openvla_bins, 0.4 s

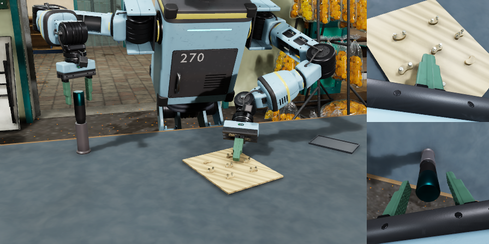R -337 -76 1228, 0 94 33, -72 23 -66, 62. L 165 108 1187, -22 80 -56, -96 -9 25, 0. Base. Camera 513, 0 -95 -32

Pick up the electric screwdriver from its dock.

128 150 135 128 128 128 144 128 128 128 128 128 128 0 128 128 128
